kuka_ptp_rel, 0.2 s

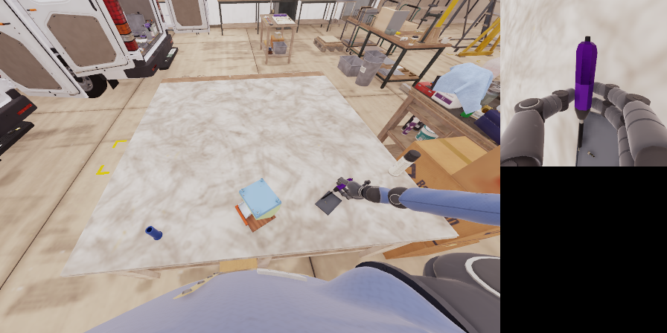R joints 47 80 -99 103 1 -21 -119, 639 -612 58, 63 4 -77, -66 -50 -56, 23, tips 0 -24 176, 15 22 178, -15 22 178. Torso joints 905. Base. Head -4 51. Camera 130 -16 955, 62 -4 -78, -7 -100 -1

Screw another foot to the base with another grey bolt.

PTP_REL {A1 -0.14, A2 -0.09, A3 0.04, A4 0.31, A5 0.21, A6 0.43, A7 -1.06}
GRIP(9.0)
